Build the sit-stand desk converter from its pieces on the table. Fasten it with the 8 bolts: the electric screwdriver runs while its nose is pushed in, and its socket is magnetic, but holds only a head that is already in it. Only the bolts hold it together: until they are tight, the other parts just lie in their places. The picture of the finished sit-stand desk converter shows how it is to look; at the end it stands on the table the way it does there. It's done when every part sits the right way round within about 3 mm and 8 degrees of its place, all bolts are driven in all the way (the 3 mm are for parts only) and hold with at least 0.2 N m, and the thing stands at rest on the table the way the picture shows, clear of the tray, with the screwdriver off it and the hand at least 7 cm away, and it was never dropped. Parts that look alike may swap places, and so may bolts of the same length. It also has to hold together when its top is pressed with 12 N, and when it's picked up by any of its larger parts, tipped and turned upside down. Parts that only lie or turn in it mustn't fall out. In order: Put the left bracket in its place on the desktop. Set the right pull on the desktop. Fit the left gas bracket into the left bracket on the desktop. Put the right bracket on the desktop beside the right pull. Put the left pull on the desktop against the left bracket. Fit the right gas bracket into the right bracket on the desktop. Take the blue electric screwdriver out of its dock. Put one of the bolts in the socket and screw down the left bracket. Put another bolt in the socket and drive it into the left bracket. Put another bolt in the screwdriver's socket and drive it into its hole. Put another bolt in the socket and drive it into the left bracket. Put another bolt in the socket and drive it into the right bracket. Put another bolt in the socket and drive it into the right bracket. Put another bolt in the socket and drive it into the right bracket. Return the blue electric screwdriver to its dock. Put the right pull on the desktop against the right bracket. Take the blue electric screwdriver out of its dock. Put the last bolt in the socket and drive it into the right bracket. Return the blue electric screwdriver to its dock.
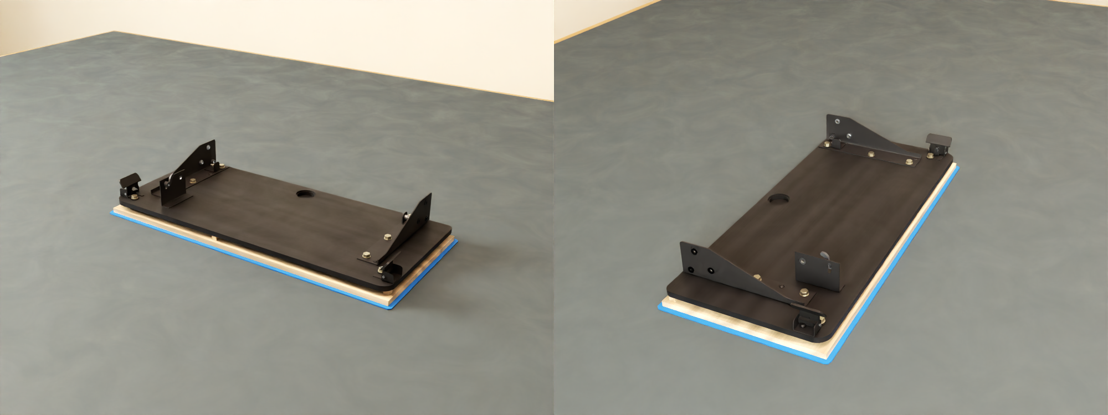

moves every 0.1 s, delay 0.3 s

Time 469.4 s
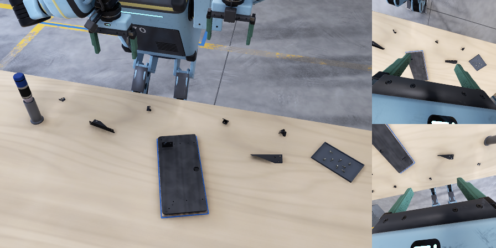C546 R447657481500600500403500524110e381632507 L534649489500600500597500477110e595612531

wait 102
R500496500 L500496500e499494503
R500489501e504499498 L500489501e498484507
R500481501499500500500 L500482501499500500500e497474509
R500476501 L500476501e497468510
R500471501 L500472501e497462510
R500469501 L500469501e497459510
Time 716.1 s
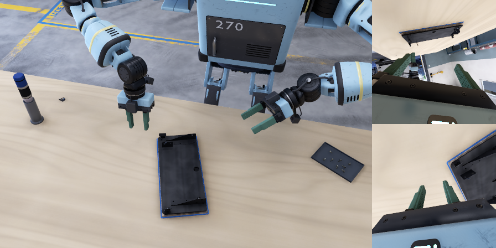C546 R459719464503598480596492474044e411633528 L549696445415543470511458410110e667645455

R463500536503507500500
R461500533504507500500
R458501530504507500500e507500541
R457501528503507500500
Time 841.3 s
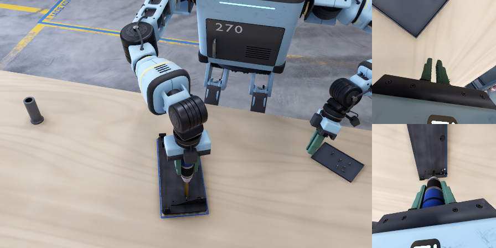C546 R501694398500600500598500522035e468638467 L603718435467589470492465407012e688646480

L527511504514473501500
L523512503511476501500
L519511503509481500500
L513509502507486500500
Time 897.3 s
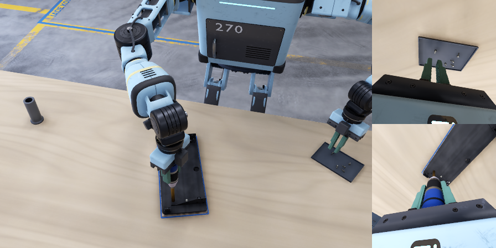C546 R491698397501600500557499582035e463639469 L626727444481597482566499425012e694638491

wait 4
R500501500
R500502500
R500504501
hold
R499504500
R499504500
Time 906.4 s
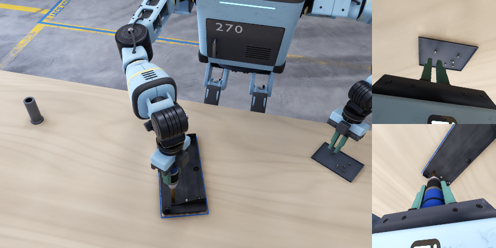C546 R491700397501600500557499582035e464640469 L626727444481597482566499425012e694638491

R499501500 L499509499
R499500500 L500511499
R499497500 L500511500
R499494501 L500508501
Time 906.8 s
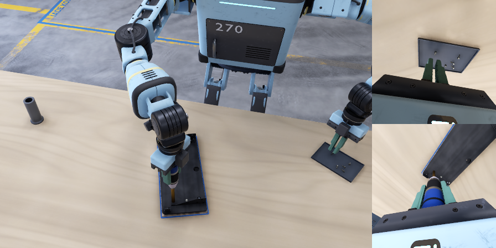C546 R491700397501600500557500582035e463640469 L626729444480597483567501426008e693639491

R499488501 L499505501
R499482500
R501480500 L500502500
R502482499
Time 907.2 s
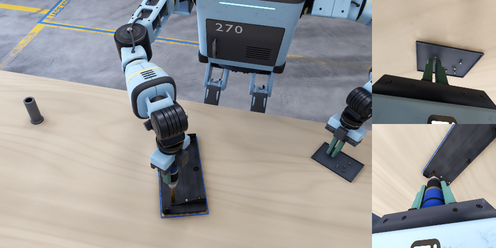C546 R491699397501600500557499582035e463639469 L626733444481597483567501426008e693642490

R501485499
R500488499 L500500501
R501492500
hold
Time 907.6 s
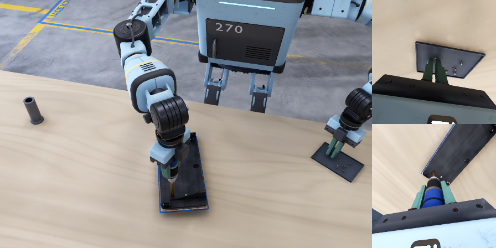C546 R491691397500600501557499582035e463635469 L626734444480597483567501426008e693643489

hold
hold
hold
hold
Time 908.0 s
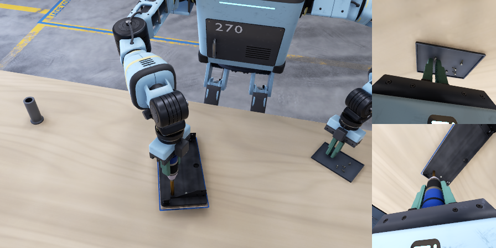C546 R491689397500600500557500582035e463635469 L626734444481597483567500426008e693642490

hold
hold
L500501500
hold
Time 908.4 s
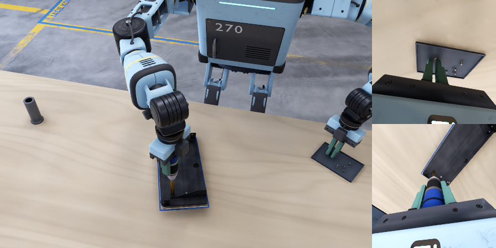C546 R491689397500600500557500582035e463635469 L626734444481597483567500426008e693642490

L500501500
L500502500
hold
R500499500 L500500500
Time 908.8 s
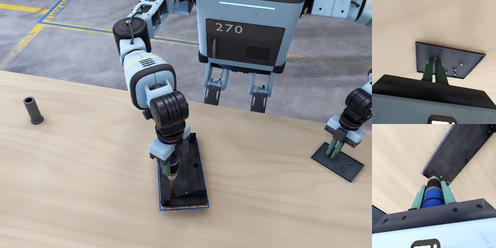C546 R491689397500600500557500582035e463635469 L626734444481597483567500426008e693643489

hold
hold
hold
hold
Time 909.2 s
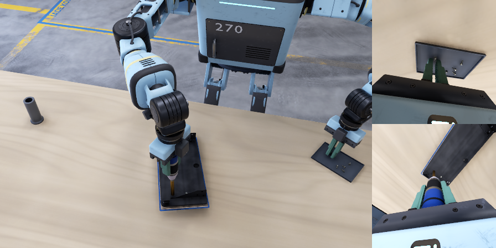C546 R491689397500600500557500582035e463635469 L626734444481597483567500426008e693643489

hold
hold
hold
L501501501
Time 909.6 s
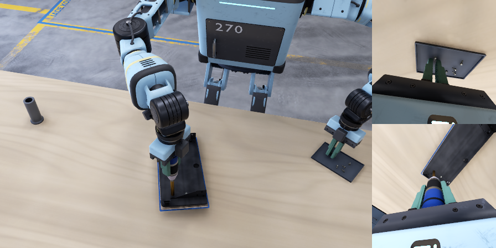C546 R491689397500600500557500582035e463635469 L626734444481597483567500426008e693643489

L501501501500500500497
hold
L500501501501500500497
hold
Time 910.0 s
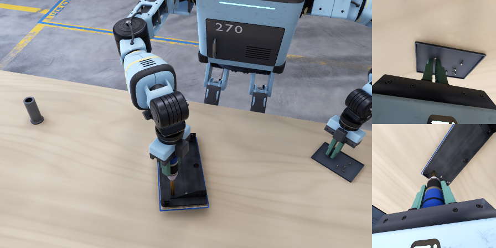C546 R491689397500600500557500582035e463635469 L626734444480597483567500426007e693643489

hold
L500501500500500500504
hold
hold
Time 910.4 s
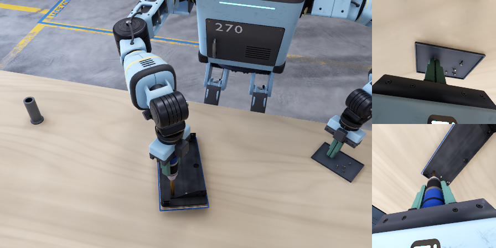C546 R491689397500600500557500582035e463635469 L626734444481597484567501426002e693643489

hold
hold
hold
hold
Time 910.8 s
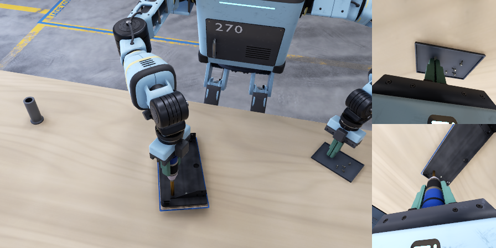C546 R491689397500600500557500582035e463635469 L626734444481597484567501426002e693643489

hold
hold
hold
hold
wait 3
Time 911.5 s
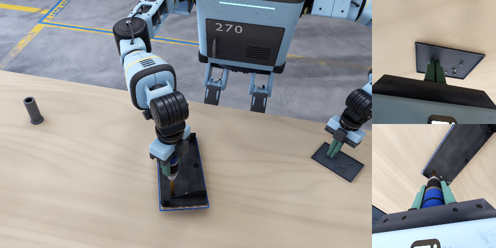C546 R491689397500600500557500582035e463635469 L626734444481597484567501426002e693643489

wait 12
R502497502 L500500500
R505496504500499500500 L500498500
R511494507500497500500 L498494500499501500500
R518492510500495500500 L496489499498503500500
R525490514501493500500 L493485499497507500500
R532490519501491500500 L488481498495512500500
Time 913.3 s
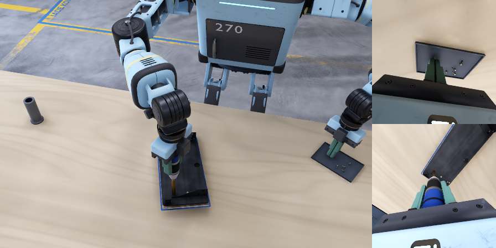C546 R493689398500600500556500583035e462635469 L626734444481597484567501426002e693643489

R537490522501490500500 L482479497492518500500
R538492524501489500500 L476480496489524499500
R539493524501489500500 L472483495487527498500
R540493522501489500500 L471487494486528498500
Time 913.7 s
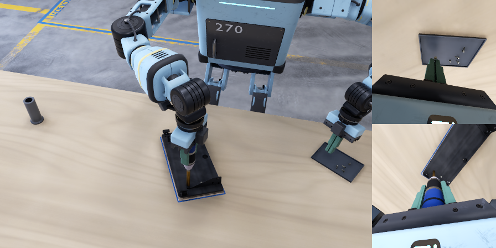C546 R507685405500600499544501590035e462633469 L620725443477595479552494415002e693640490

R540492521501490500500 L470491494485529497500
R539492521501490500500 L470496494484529497500
R534494520501491500500 L470500493483528496500
R529497519501493500500 L469500494483528495500
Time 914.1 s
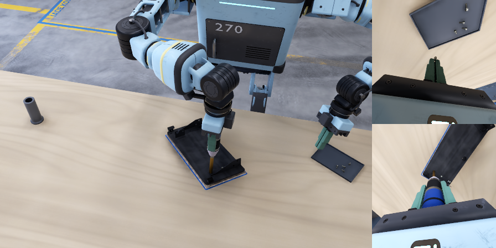C546 R522683414499600499530501595035e465633468 L609720441471591472517476404002e692643487

R523500517502496500500 L469500494482527494500
R516502513502498500500 L469500494481526494500
R510503509501498500500 L470499494481526493500
R505502506 L470498493481525492500e485515485
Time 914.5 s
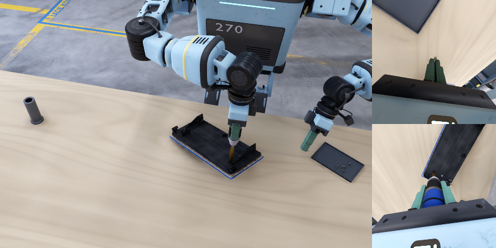C546 R538682423500600499518501598035e473633466 L594719437462585462469450419002e686655481

R502500503 L470499493480524491500
L471498493479524491500
L472498494479524491500
L471498493479523490500
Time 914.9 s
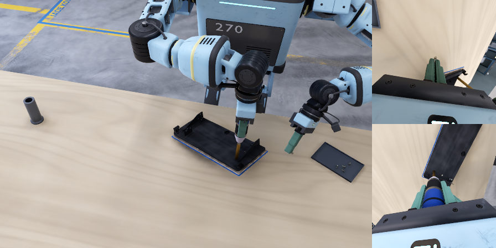C546 R541683426500600500516500599035e474634465 L582719435456578455440438450002e681661477

R500498501 L470498494478522489500
L470498494477521489500
L470499494477520489500
L468500495477520488500
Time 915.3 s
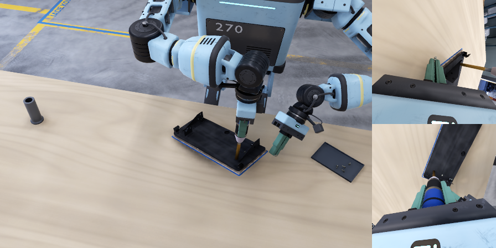C546 R541683426500600500516500599035e474634465 L569718432450569448421439496002e673667471

L468503495477520488500
R505497500500500495490 L469506494477519488500
R501499500499500497490 L473508494478516489500
R500499500499500498490 L478508496481512490500
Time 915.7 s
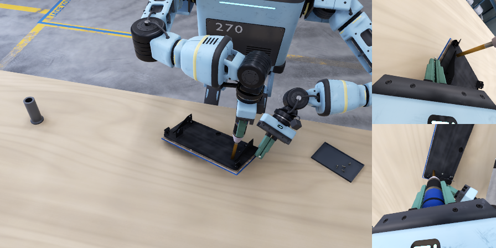C546 R540683426496600501516499599035e476633465 L556718429445560441416462540002e664672465

R500499500499500498490 L483507497486509492500
L489504498491506495500
R500499500500500500500 L494502499495503497500
L498501500
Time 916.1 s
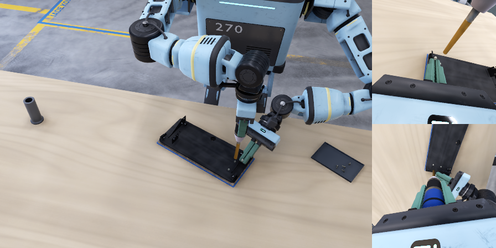C546 R541683426500600500516500599035e475633465 L545722427440550437425492565002e654677460

R500499500500500501500
L500500500500500500500
hold
hold
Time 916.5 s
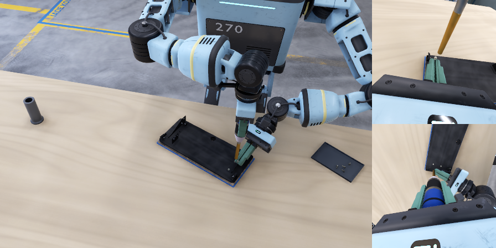C546 R541683426500600500516500599035e474634465 L543723426440548436427499568002e650678459

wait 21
R502501500
R503503500
R503505500
R503506500
R502505500
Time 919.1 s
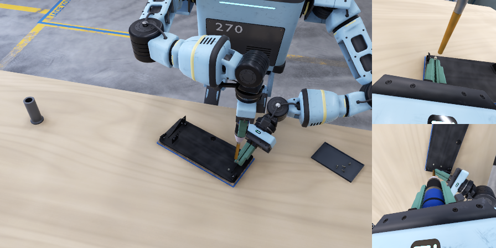C546 R541683426500600500516500599035e475634465 L543723426440548436427499568002e650678459

R501504500
R501502500
R501501499 L500498500
R501500500
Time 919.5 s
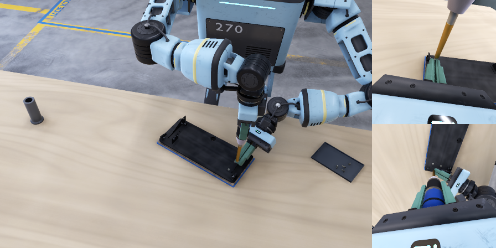C546 R542686426500600500516500599035e476635465 L543723426440548436427499568002e650678459

R500500501 L500498500
hold
R499500501
R498499501
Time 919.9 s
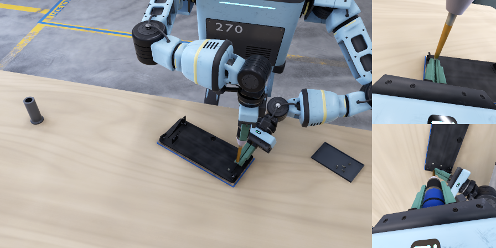C546 R543686426500600500516500599035e476635465 L543723426440549437427499568002e650678459

R498499500
R499500499
R500500498
R501499498
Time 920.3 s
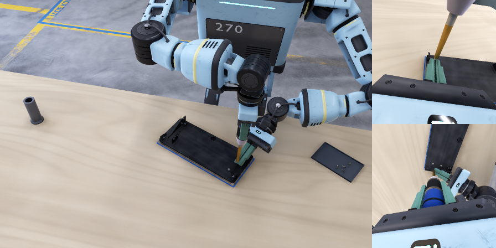C546 R542686426500600500516500599035e475635465 L543723426440548436427499569002e650678459

R502499499
R502499501
R502499502
R500499502
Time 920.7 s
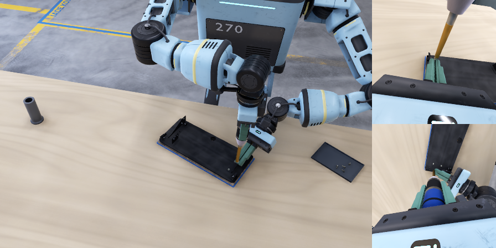C546 R542686425500600500516500599035e476635465 L543723426440548436427500568002e650678459

R499500502
R498500501
R498499500
R499499499500506500500
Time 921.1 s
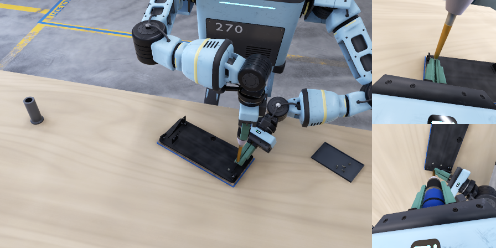C546 R543686426500600500516500599035e476635465 L543723426440548436427499569002e651678459

R500500498500513500500
R501500499500517500500
R501500500500518500500
R501499500500518500500
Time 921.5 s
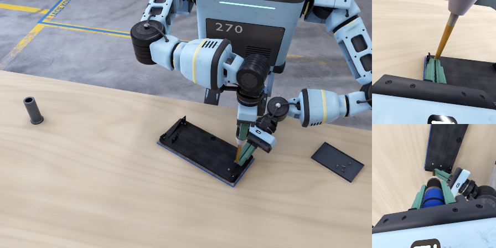C546 R542686426500600500523500597035e476635465 L543723426440548436427499568002e651678459

R501500501500518500500
R501500501499518500500
R500500501499518500500
R499500500500518500500
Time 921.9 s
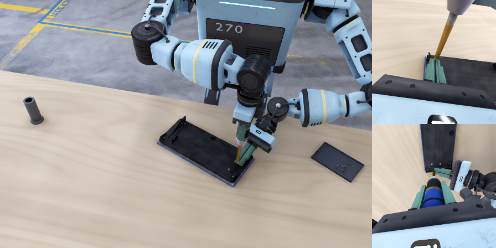C546 R542686426500600500548500588035e476635465 L543723426440548436427499568002e651678459

R499500500500518500500
R500500500500518500500
R500500500500518500500
R500499500500518500500
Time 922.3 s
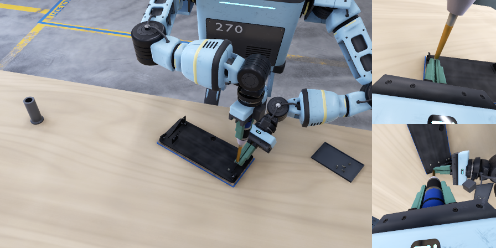C546 R542686426500600499568500573035e476636465 L543723426440548436427499569002e651678459

R500500500499518500500
R500500500499518500500
R500500500500518500500
R500499500500518500500
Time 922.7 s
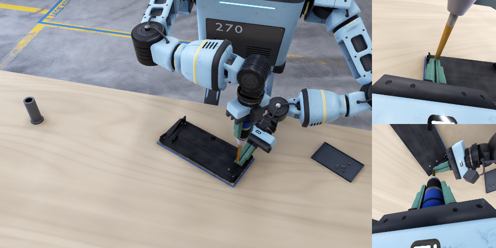C546 R542686426500600500586500551035e476636465 L543723426440548436427499568002e651678459

R500500500500517500500
hold
R500500500500499500500
R500499500500496501500
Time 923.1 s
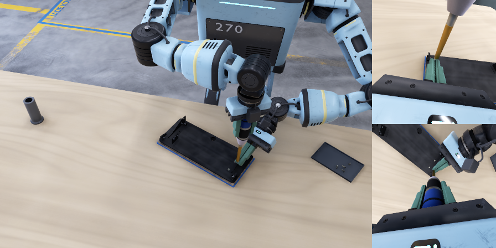C546 R542686426500600499597500522035e476637465 L543723426440548436427499569001e651678459

hold
R500499500499499500500
hold
hold
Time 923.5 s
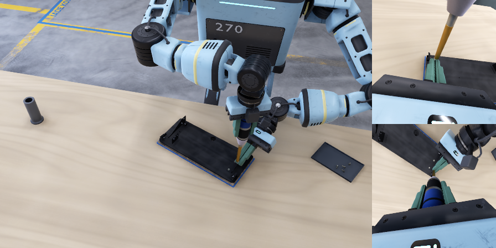C546 R542686426499600500598501521035e476637465 L543723426440548436427499569001e651678459

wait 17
R500500500
hold
R500500501
hold
R500499500
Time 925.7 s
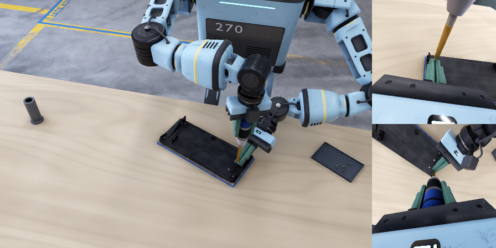C546 R542686426499600499598501521035e476637465 L543723426440548436427499568002e651678459

hold
hold
R501500500
R500500501
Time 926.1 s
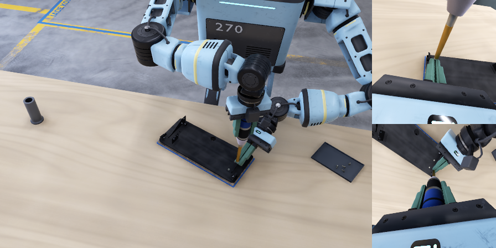C546 R542686426499600499598501521035e476637465 L543723426440548436427499569002e651678459

R499500501500498500500
R498499500500491500500
R499500499501484500500
R501500499501482500500
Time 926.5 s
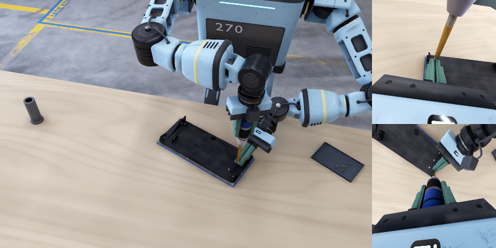C546 R542686426499600499598501522035e476637465 L543723426440548436427499569002e651678459

R502500500500482500500
R501500501500482500500
R500500501500482500500
R499499500500482500500
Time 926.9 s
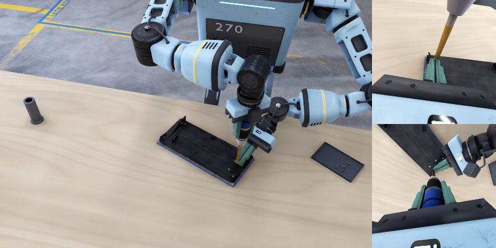C546 R542686426500600499588501547035e476636465 L543723426440549436427499568002e651678459

R499500500500482500500
R500500500500482500500
R500500501500482500500
R500500501501482500500
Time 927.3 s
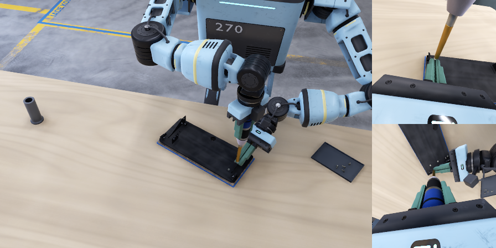C546 R542686426500600499574501567035e476636465 L543723426440548436427499569002e651678459

R500500500501482500500
R500499500500482500500
R500500500500482500500
R500500500500482500500
